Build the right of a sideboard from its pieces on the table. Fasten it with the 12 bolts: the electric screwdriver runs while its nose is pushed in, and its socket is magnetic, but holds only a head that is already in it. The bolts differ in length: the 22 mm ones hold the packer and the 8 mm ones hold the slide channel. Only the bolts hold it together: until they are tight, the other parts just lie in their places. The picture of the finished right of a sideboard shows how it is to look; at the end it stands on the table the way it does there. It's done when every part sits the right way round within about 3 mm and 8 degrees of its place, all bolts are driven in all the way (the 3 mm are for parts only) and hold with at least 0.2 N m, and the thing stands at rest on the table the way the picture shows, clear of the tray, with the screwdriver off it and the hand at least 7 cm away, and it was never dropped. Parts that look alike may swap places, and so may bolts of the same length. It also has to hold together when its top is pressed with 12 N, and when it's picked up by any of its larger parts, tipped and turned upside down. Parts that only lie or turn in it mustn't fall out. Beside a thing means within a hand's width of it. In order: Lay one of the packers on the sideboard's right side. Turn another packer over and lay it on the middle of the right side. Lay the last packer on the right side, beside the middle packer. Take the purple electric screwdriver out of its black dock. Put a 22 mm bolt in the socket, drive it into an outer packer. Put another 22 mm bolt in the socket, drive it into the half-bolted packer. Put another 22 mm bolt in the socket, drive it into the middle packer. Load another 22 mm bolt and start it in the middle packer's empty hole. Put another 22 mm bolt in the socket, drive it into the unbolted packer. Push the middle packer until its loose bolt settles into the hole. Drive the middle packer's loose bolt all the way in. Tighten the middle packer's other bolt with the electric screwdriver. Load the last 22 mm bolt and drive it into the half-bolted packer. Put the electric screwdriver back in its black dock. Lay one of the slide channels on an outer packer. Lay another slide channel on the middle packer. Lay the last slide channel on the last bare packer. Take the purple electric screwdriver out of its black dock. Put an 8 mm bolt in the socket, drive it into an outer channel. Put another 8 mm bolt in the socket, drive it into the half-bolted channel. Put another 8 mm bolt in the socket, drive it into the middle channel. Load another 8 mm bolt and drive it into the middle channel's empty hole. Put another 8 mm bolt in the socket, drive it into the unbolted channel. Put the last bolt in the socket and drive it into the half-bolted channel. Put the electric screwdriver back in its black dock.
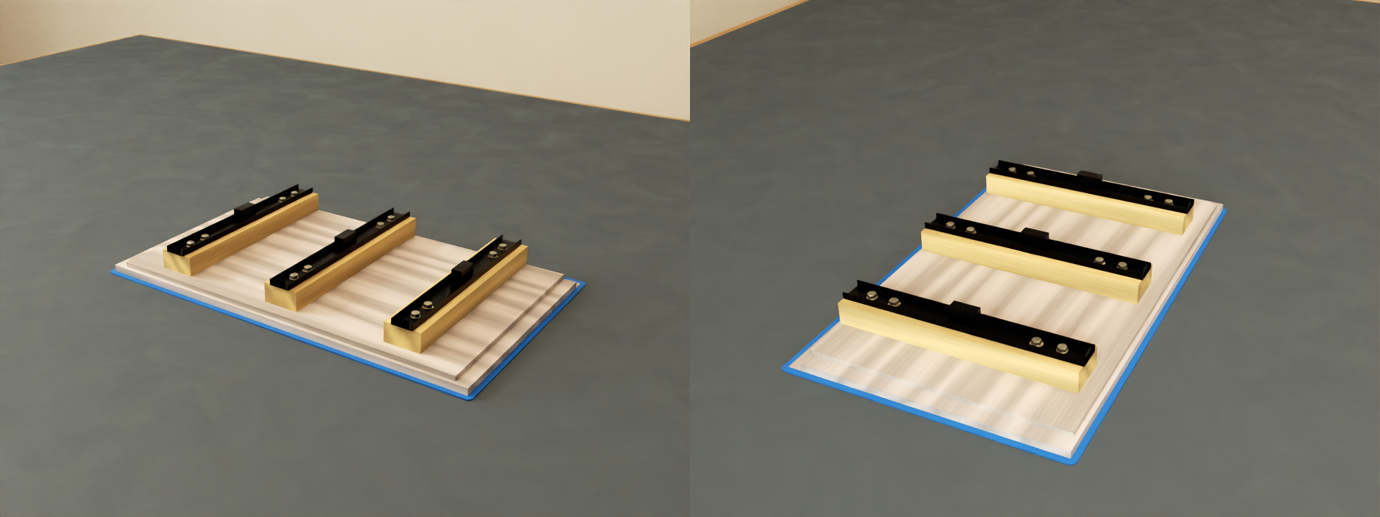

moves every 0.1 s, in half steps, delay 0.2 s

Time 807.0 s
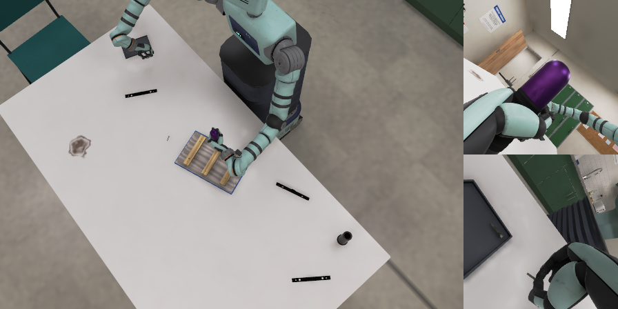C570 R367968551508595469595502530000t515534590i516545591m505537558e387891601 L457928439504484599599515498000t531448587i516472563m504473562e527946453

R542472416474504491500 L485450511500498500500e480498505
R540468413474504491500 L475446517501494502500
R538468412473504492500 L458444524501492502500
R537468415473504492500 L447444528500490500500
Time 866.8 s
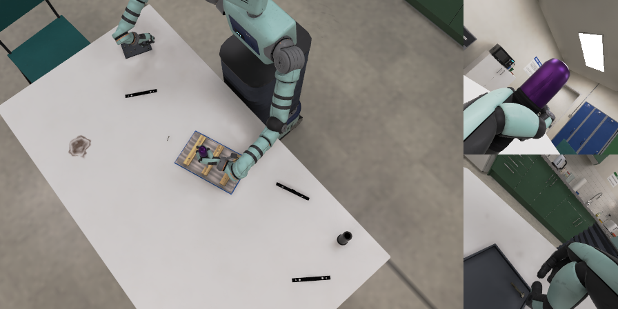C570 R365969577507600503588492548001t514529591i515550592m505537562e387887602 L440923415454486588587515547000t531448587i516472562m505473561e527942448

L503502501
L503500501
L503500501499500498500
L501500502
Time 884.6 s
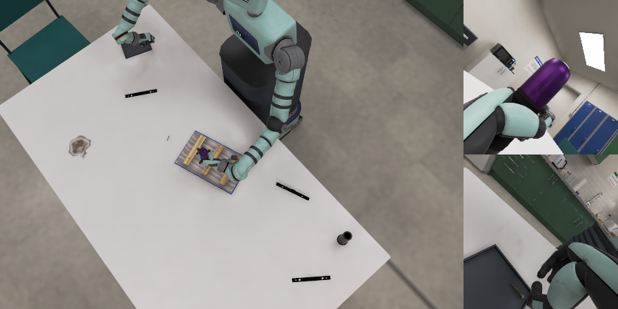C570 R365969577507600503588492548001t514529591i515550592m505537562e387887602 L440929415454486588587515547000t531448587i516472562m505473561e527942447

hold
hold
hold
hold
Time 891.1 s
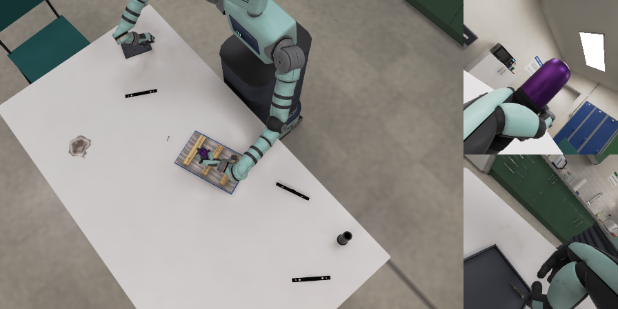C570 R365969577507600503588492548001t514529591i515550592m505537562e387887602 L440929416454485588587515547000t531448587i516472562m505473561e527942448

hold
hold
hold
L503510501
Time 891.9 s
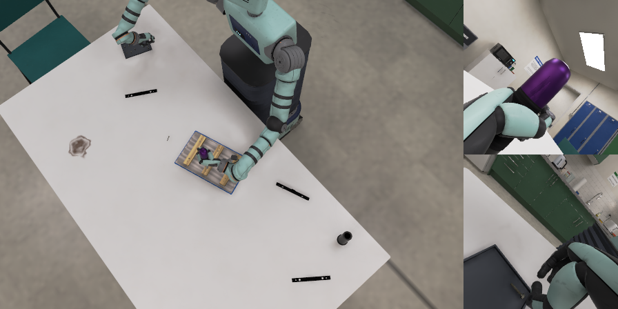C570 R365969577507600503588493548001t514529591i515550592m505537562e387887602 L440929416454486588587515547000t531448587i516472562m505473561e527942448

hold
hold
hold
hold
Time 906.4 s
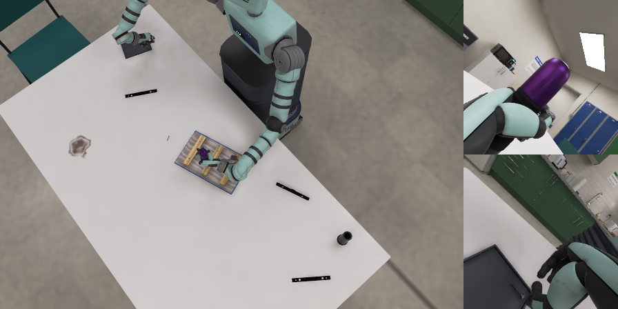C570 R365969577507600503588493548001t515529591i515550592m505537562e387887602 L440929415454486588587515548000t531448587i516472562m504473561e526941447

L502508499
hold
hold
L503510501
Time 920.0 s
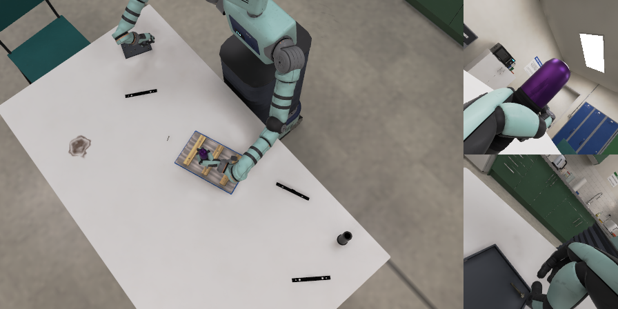C570 R365969577507600503588492548001t514529591i515550592m505537562e387887602 L440929415455484588587515547000t531448587i516472562m504473561e526941447

hold
Lm501490486
Li501490479
hold
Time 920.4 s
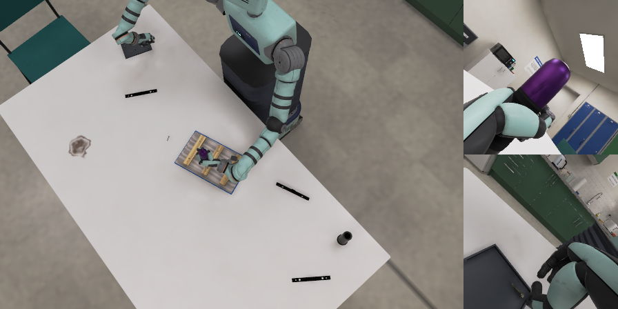C570 R365969577507600503588492548001t514529591i515550592m505537562e387887602 L440929415455484588587515547000t531448587i516472562m504473561e526942447

hold
hold
hold
hold
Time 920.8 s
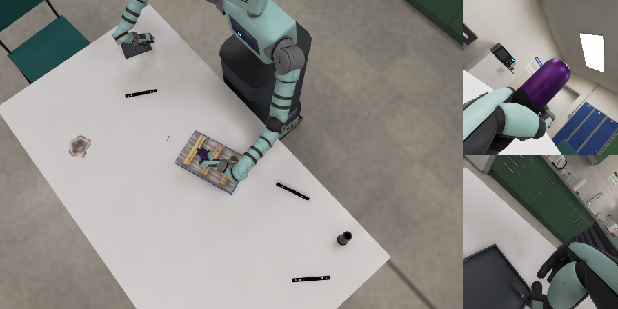C570 R365969577507600503588492548001t515529591i515550592m505537562e387887602 L440929415455484588587515547000t531448587i516472562m505473561e526941447

hold
hold
hold
hold
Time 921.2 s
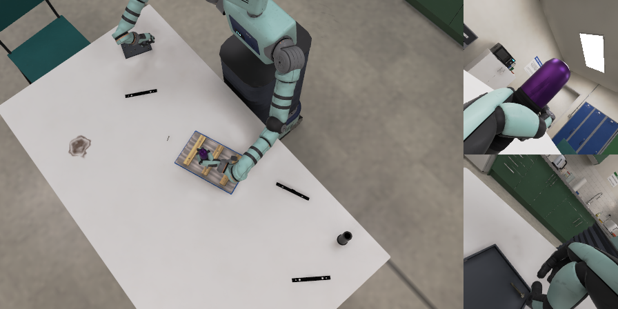C570 R365969577507600503588492548001t514529591i515550592m505537562e387887602 L440929415455484588587515547000t531448587i516472562m505473561e526941447

hold
Lm500490486
Li502490479
hold
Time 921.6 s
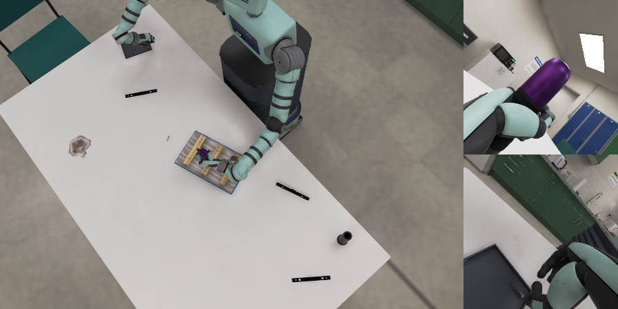C570 R365969577507600503588492548001t514529591i515550592m505537562e387887602 L440929415455484588587515547000t531448587i516472562m505473561e526941447

hold
hold
hold
hold
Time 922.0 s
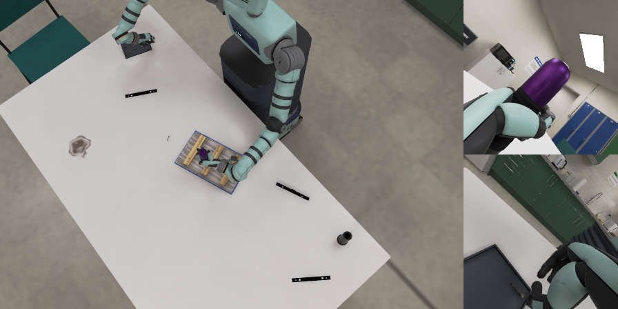C570 R365969577507600503588492548001t514529591i515550592m505537562e387887602 L440929415455484588587515547000t531448587i517472562m505473561e526941447

Lm499490485
Li501490479
hold
hold
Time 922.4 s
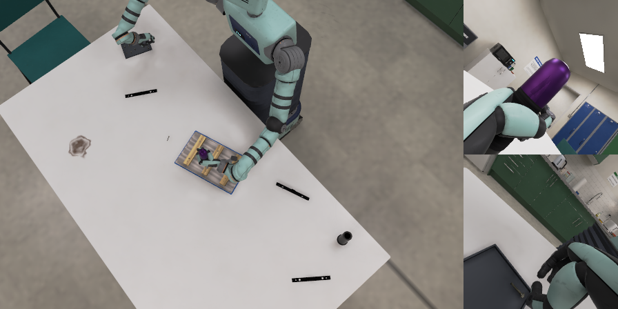C570 R365969577507600503588492548001t514529591i515550592m505537562e387887602 L440929415455484588587515547000t531448587i517472562m504473561e526941447

hold
hold
hold
Lm500489486
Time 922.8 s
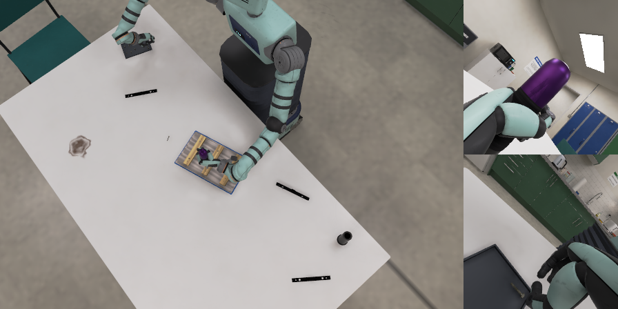C570 R365969577507600503588492548001t514529591i515550592m505537562e387887602 L440929415455484588587515547000t531448587i516472562m504473561e526941447

hold
hold
hold
Lm501490486
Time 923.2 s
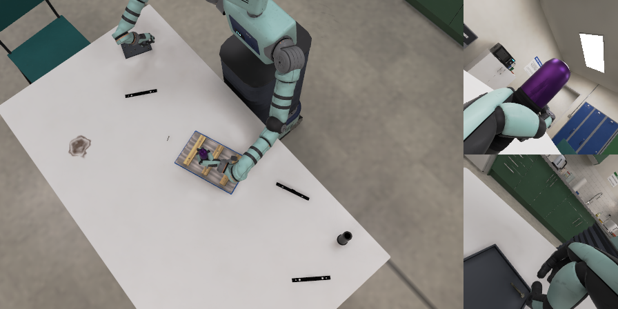C570 R365969577507600503588492548001t514529591i515550592m505537562e387887602 L440929415455484588587515547000t531448587i516472562m504473561e526941447

hold
hold
Li500490479
hold
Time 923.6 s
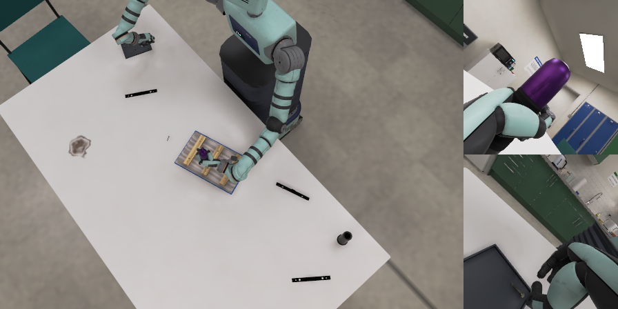C570 R365969577507600503588492548001t514529591i515550592m505537562e387887602 L440929415455484588587515547000t531448587i516472562m505473561e526941447

hold
L501498502
L501494502
L501494502m500490486
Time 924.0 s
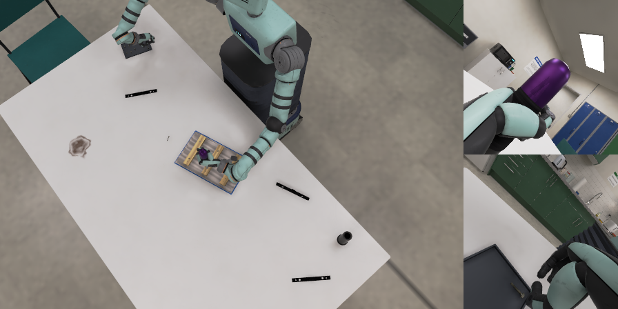C570 R365969577507600503588492548001t514529591i515550592m505537562e387887602 L440929415455484588587515547000t531448587i516472562m505473561e526941447

L499496503
Li501490479
L498496505
hold
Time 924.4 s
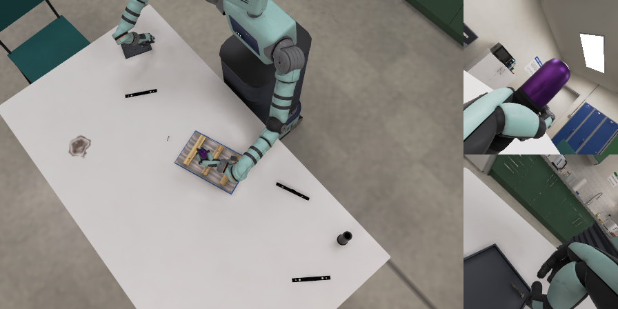C570 R365969577507600503588492548001t514529591i515550592m505537562e387887602 L440928415455483588587515547000t531448587i516472562m505473561e526941447

hold
hold
hold
hold
hold
Lm500490486
hold
hold
hold
hold
Li502490479
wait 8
Li501490480
hold
hold
hold
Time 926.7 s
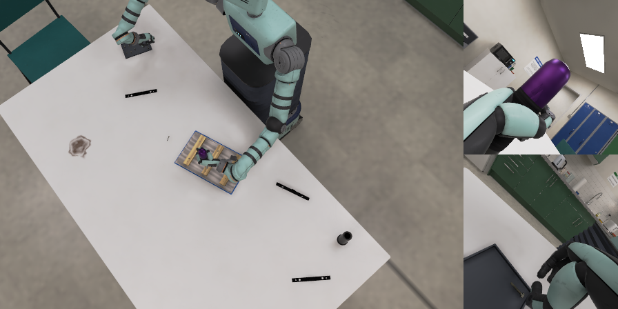C570 R365969577507600503588492548001t514529591i515550592m505537562e387887602 L439928415455483588587515548000t531448587i516472562m505473561e526942447

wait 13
Li500490479
hold
hold
hold
hold
Li501490479
hold
hold
hold
hold
hold
hold
hold
L499496503
L498496504
L497496506
L495496507i502490479
hold
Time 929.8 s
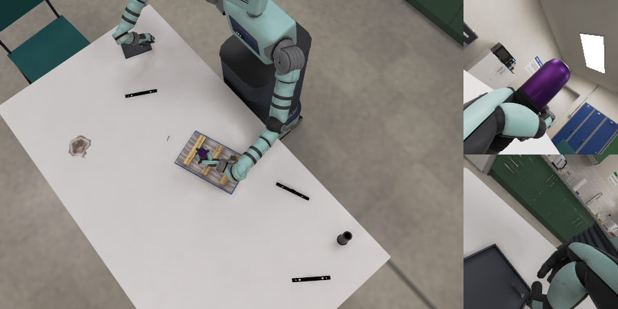C570 R365969577507600503588492548001t514529591i515550592m505537562e387887602 L439928415455483588587514548000t531448587i516472562m505473561e526942447

Lm500489486
hold
hold
hold
hold
Li501490479
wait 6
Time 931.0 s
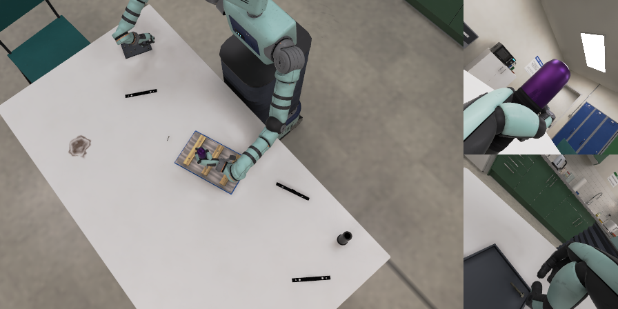C570 R365969577507600503588492548001t514529591i515550592m505537562e387887602 L439928415455484588587514548000t531448587i516472562m505473561e526941447

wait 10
Li500490479
hold
hold
hold
hold
hold
Li501490479
hold
L500496504
hold
Lm500489487
hold
hold
hold
hold
hold
hold
hold
hold
Li502490479
hold
Lm501489486
hold
hold
hold
hold
Li501490479
hold
hold
hold
Lm500489486
hold
hold
hold
hold
hold
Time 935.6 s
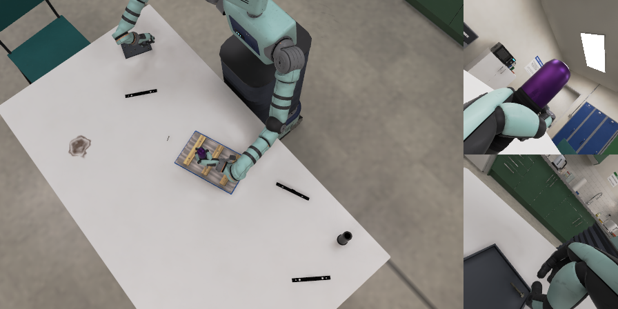C570 R365969577507600503588492548001t514529591i515550592m505537562e387887602 L439928415455484588587514548000t531448587i516472562m505473561e526942447

hold
hold
hold
Li500489479
Lm499489487
hold
hold
hold
hold
Li501490479m501489486
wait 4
L504496502
L505496502i502490479
L505496502
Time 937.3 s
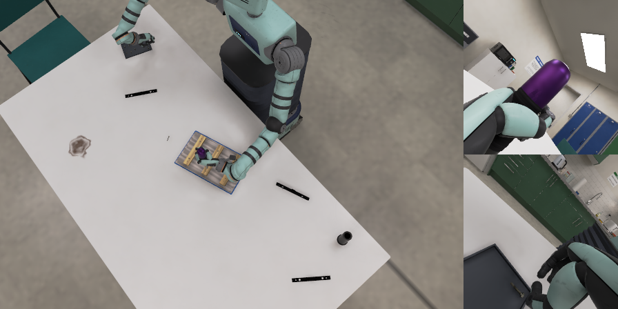C570 R365969577507600503588492548001t514529591i515550592m505537562e387887602 L439928415455484588587514548000t531448587i516472562m505473561e526942447

hold
L502492503
L502488503
L502484503
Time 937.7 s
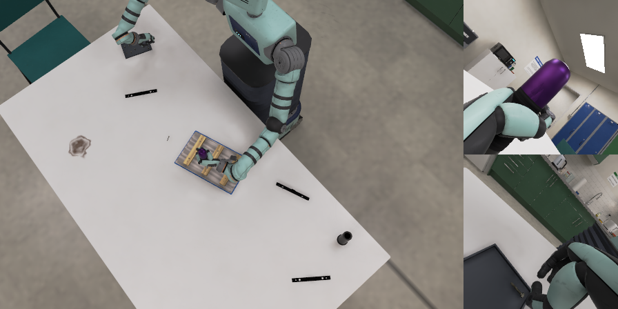C570 R365969577507600504588492548001t514529591i515550592m505537562e387887602 L439928415455483588587514548000t531448587i516472562m505473561e526942447

L503480505
L503478505
L502478503
L501478502
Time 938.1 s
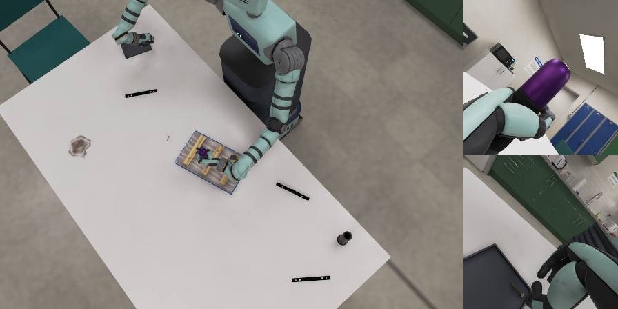C570 R365969577507600503588492548001t514529591i515550592m505537562e387887602 L440925415455483588587515547000t531448587i516472562m505473562e527942447

L500480500i501490479
hold
hold
hold
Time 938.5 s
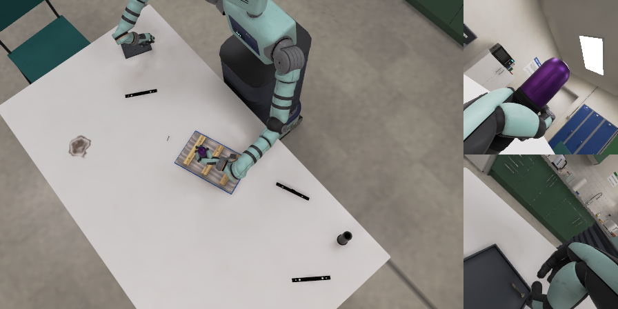C570 R365969577507600503588492548001t514529591i515550592m505537562e387887602 L439922415455482587587515548000t531448587i516472562m505473562e527941447

hold
Lm499490486
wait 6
Lm500490485
hold
hold
hold
hold
Lm501490485
hold
hold
hold
hold
Li500490479m500490485
hold
hold
hold
hold
Li501490479
hold
hold
hold
hold
Lm499490485
hold
hold
Lm500490485
Li502490479
hold
hold
hold
hold
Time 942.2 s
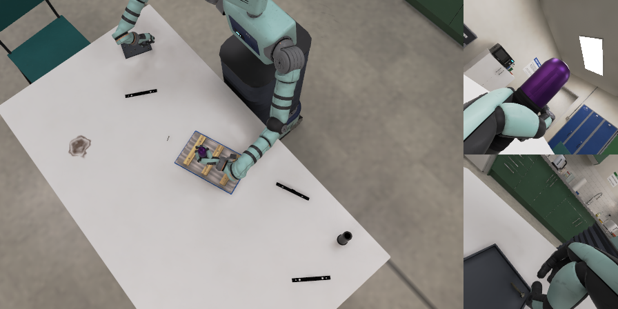C570 R365969577507600503588492548001t514529591i515550592m505537562e387887602 L439922415455481587587515548000t531448587i516472562m505473562e527941447

hold
hold
hold
hold
hold
Lm501490485
hold
Li501490479
hold
hold
hold
Lm500490484
hold
hold
hold
hold
Lm499490485
hold
hold
hold
hold
Lm500490485
hold
hold
hold
hold
hold
hold
hold
Lm501490485
hold
hold
Lm500490485
hold
hold
hold
Li500490480
hold
hold
hold
hold
Li501490479
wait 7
Li502490480
Lm499490485
hold
hold
hold
Lm500490485
hold
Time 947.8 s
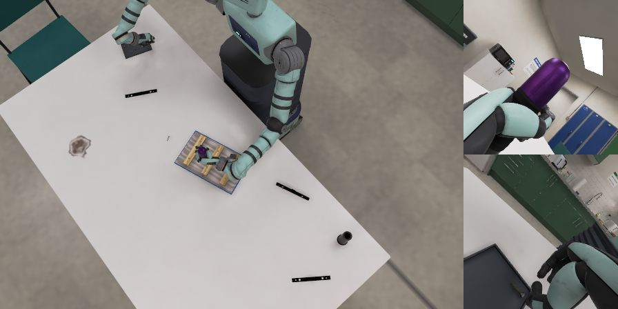C570 R365969577507600503588492548001t514529591i515550592m505537562e387887602 L439922415455481587587515548000t531448587i516472562m504473561e527941447

hold
hold
hold
Li501490479
hold
hold
hold
Lm501490485
hold
hold
hold
hold
hold
Lm500490485
hold
hold
hold
hold
hold
hold
Lm499490485
hold
hold
hold
hold
hold
hold
Lm500490485
hold
hold
hold
Lm501490486
hold
hold
hold
hold
Lm500490485
hold
hold
hold
hold
hold
hold
hold
Lm499490485
hold
hold
hold
hold
Lm500490485
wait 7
Lm501490485
hold
hold
hold
Lm500490485
hold
hold
hold
hold
hold
L504492502
L506484506498502501500
L511480515497506499500
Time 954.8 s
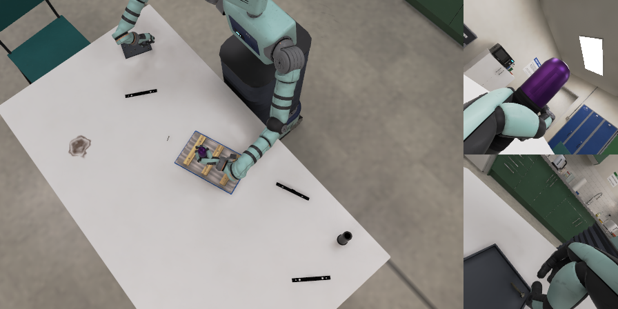C570 R365969577507600503588492548001t514529591i515550592m505537562e387887602 L439922415455481587587515548000t531448587i516472562m505473562e527941447

L520488532496512498500
L530496545495518498500m499490485
L535500549496522500500
L536502551495524498500
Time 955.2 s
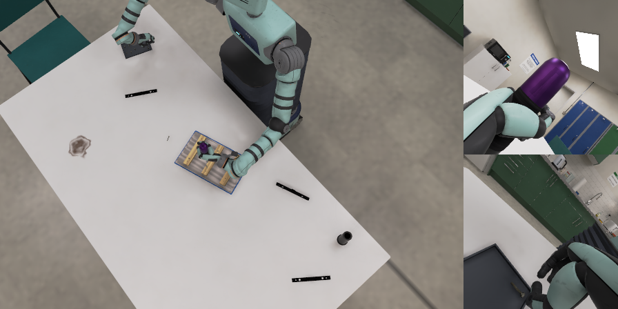C570 R365969577507600503588492548001t514529591i515550592m505537562e387887602 L443920422462484591590515540000t531448587i516472562m505473562e531942447

L536502551496524498500
L535502549495522498500m500490485
L530504545495520498500
L525508536497518499500
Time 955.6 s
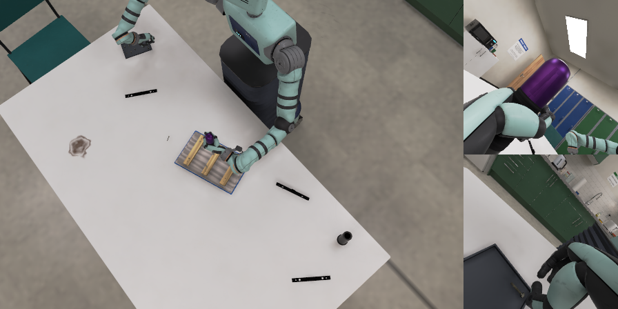C570 R365969577507600503588492548001t514529591i515550592m505537562e387887602 L451921433478487597596515524000t531448587i516472562m504473562e537944449

L516516523497512499500
L509522511497506499500
L505520504
L501512502
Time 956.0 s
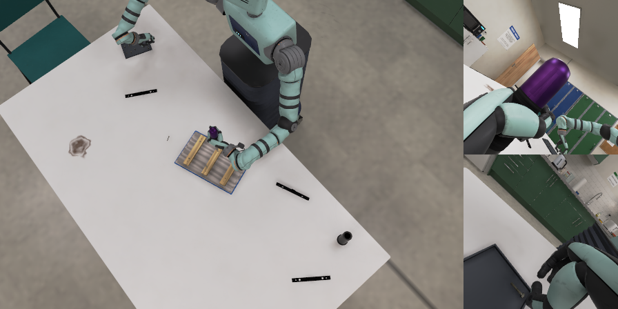C570 R365969577507600503588492548001t514529591i515550592m505537562e387887602 L455926439486488598598514516000t531448587i516472562m504473562e540945450

hold
Lm501490485
hold
L503496501498500501500
hold
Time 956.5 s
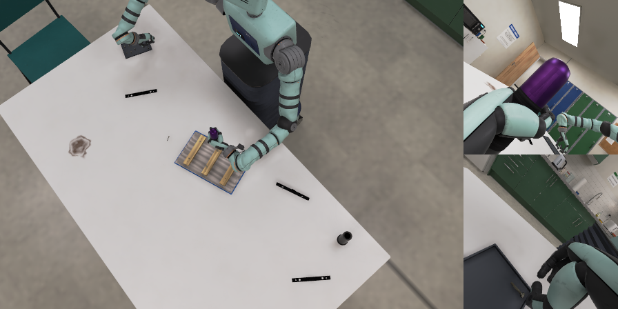C570 R365969577507600503588492548001t514529591i515550592m505537562e387887602 L455928439486488598598514515000t531448587i516472562m505473562e539945450

hold
hold
hold
Lm500490485
hold
hold
hold
Li500490480
hold
hold
hold
hold
Li501490479
hold
hold
hold
Lm500490484
hold
Li502490480
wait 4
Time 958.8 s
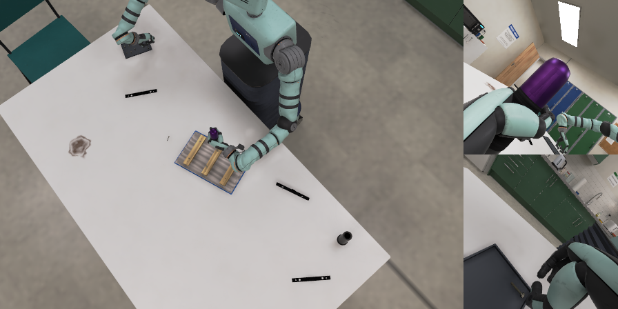C570 R365969577507600503588492548001t514529591i515550592m505537562e387887602 L455928439487488598598514515000t531448587i516472562m505473561e539945450

hold
hold
hold
hold
hold
Lm499490485
Li501490479
hold
Lm500490485
hold
hold
hold
hold
hold
hold
Lm501490485
hold
hold
hold
hold
hold
Lm500490485
hold
hold
hold
hold
hold
hold
hold
hold
hold
hold
hold
hold
hold
Lm499490485
hold
hold
hold
hold
hold
Lm500490485
hold
hold
Lm501490486
hold
hold
hold
hold
Li501490480
Lm500490485
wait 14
Lm499490485
hold
hold
Lm500490485
hold
hold
hold
hold
hold
hold
hold
hold
Li501490479m501490485
hold
hold
L504498502
L505502502
L505504502
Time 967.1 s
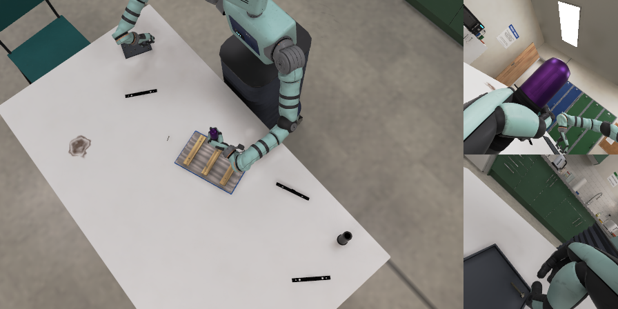C570 R365969577507600503588492548001t514529591i515550592m505537562e387887602 L455928439487488598598514515000t531448587i516472562m505473562e539945450

Lm500490485
hold
hold
hold
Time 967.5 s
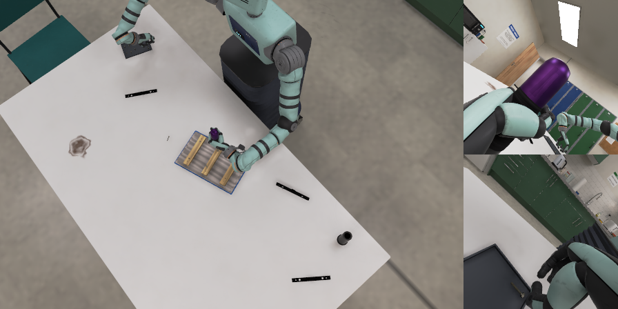C570 R365969577507600503588492548001t515529591i515550592m505537562e387887602 L455929439487488598598514515000t531448587i516472562m504473562e540945451

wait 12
Lm499490485
hold
hold
hold
Lm500490485
hold
hold
hold
hold
Lm501490485
hold
hold
hold
Li502490479
hold
hold
hold
L503496501
hold
hold
Lm499490484
hold
hold
Li501490480
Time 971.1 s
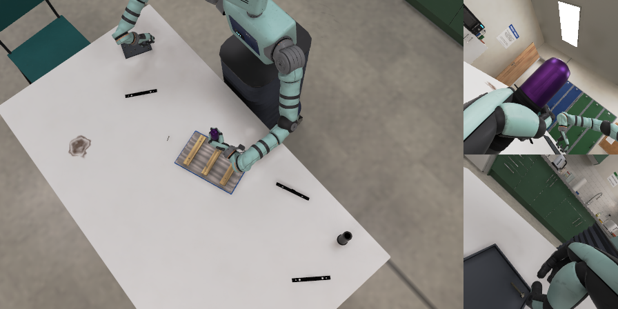C570 R365969577507600503588492548001t514529591i515550592m505537562e387887602 L455929439487488598598514515000t531448587i517472562m504473561e540945451

Lm500490485
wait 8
Lm501490485
hold
hold
hold
Lm500490485
hold
hold
hold
Li501490479
hold
hold
hold
hold
hold
hold
hold
Lm499490485
hold
hold
hold
hold
hold
Lm500490485
L503498501
L503500501
L501504502
L501506502m501490485
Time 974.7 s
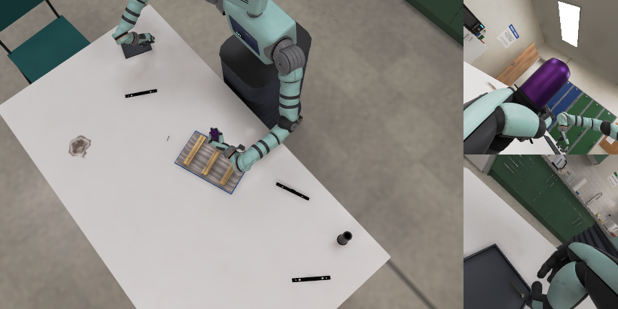C570 R365969577507600503588492548001t514529591i515550592m505537562e387887602 L455929439487488598598514515000t531448587i516472562m504473561e540945451

L503506501500500500500
L503504501
L502504499503500501500
L502502499
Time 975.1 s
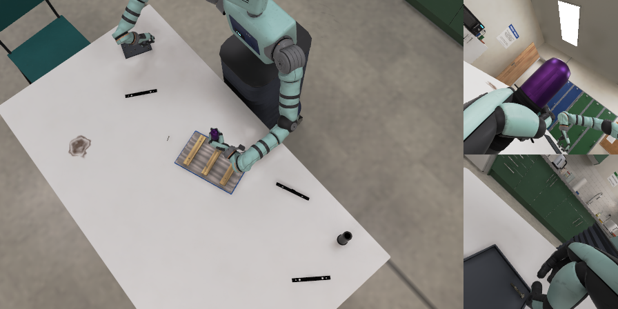C570 R365969577507600503588492548001t514529591i515550592m505537562e387887602 L455930439486489598598515515000t531448587i516472562m505473562e539945451

L503502501
Lm500490485
L503502501
L503504501
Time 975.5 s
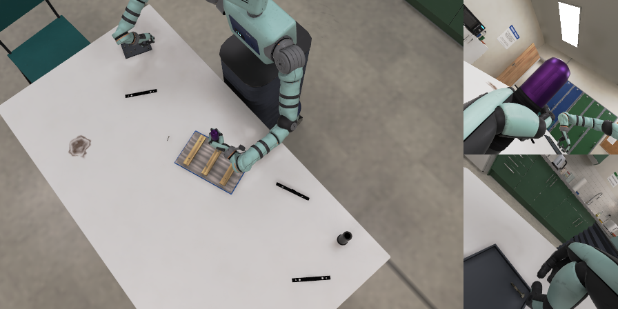C570 R365969577507600503588492548001t514529591i515550592m505537562e387887602 L455931439486488598598515516000t531448587i516472562m505473562e539945451

hold
hold
L502504499
hold
Lm499490485
